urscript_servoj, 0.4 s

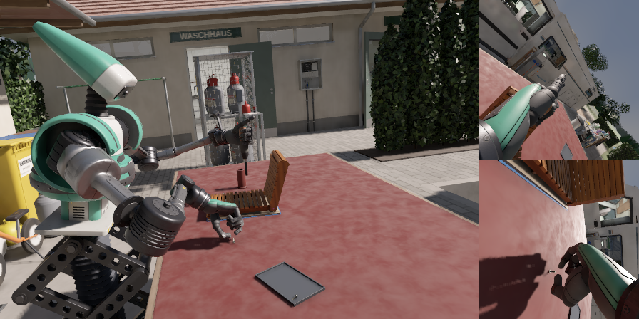R joints 64 43 -89 130 6 -92 46, 432 -106 21, 28 -48 -83, 87 49 1, 5, tips 17 33 107, 18 61 108, 6 44 74, -10 40 66, -21 39 60. L joints 20 55 -4 106 136 -38 18, 538 200 293, -1 -100 6, -100 0 -7, 0, tips 67 -94 79, 22 -45 79, 5 -41 77, -11 -37 75, -29 -44 76. Torso joints 199. Base. Camera 358 -1040 481, 12 97 -22, 99 -14 -9
servoj([1.1256, 0.7555, -1.5569, 2.2673, 0.1064, -1.6036, 0.7996]) # right
rq_move(242) # right
set_thumb([0.017, 0.033, 0.107]) # right
set_index([0.018, 0.061, 0.108]) # right
set_middle([0.006, 0.044, 0.074]) # right
set_ring([-0.010, 0.040, 0.066]) # right
set_little([-0.021, 0.039, 0.060]) # right
servoj([0.3553, 0.9525, -0.0726, 1.8499, 2.3675, -0.6635, 0.3100]) # left
rq_move(255) # left
set_thumb([0.067, -0.094, 0.079]) # left
set_index([0.022, -0.045, 0.079]) # left
set_middle([0.005, -0.041, 0.077]) # left
set_ring([-0.011, -0.037, 0.075]) # left
set_little([-0.029, -0.044, 0.076]) # left
set_torso([0.199])
set_base([0.000, 0.000, 0.0000])

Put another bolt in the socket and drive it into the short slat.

servoj([1.1344, 0.7487, -1.5872, 2.2492, 0.0962, -1.5898, 0.8216]) # right
set_middle([0.006, 0.043, 0.074]) # right
set_ring([-0.010, 0.040, 0.065]) # right
set_little([-0.021, 0.039, 0.059]) # right
servoj([0.3565, 0.9576, -0.0735, 1.8517, 2.3653, -0.6629, 0.3122]) # left
set_thumb([0.065, -0.095, 0.079]) # left
set_index([0.022, -0.046, 0.075]) # left
set_middle([0.005, -0.042, 0.073]) # left
set_ring([-0.011, -0.038, 0.071]) # left
set_little([-0.029, -0.043, 0.075]) # left
set_base([0.000, 0.000, 0.0001])
